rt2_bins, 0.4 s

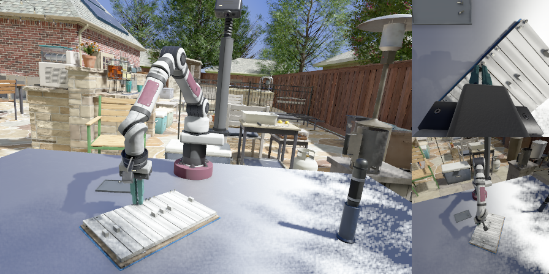R 360 -140 35, -31 -2 -95, 2 100 -3, 6. Camera 1064 57 396, -98 -1 -21, -3 100 7

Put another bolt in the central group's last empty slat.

0 128 128 128 128 128 128 188
